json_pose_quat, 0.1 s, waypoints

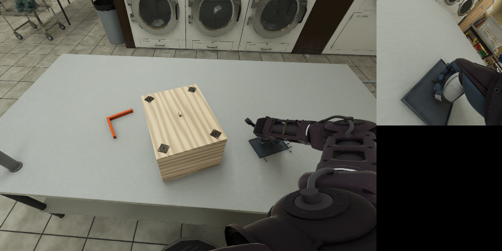R 365 -542 9, 0 0 -100, 4 -100 0, 2, tips 14 29 90, 15 50 92, 5 37 62, -8 33 56, -17 33 50. Base. Head -26 51. Camera 118 -37 685, 56 -27 -78, -44 -90 0
{"arm": {"position": [0.365, -0.542, 0.009], "rotation": [0.001, 1.000, 0.019, 0.002], "gripper": 0.002, "thumb": [0.014, 0.029, 0.090], "index": [0.015, 0.050, 0.092], "middle": [0.005, 0.037, 0.062], "ring": [-0.008, 0.033, 0.056], "little": [-0.017, 0.033, 0.050]}, "base": [0.000, 0.000, 0.000], "head": [-0.450, 0.897]}

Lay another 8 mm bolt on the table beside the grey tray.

{"arm": {"position": [0.374, -0.542, 0.007], "rotation": [0.000, 1.000, 0.013, 0.001], "thumb": [0.015, 0.029, 0.090], "index": [0.015, 0.051, 0.092]}, "base": [0.000, 0.001, 0.000], "head": [-0.448, 0.897]}
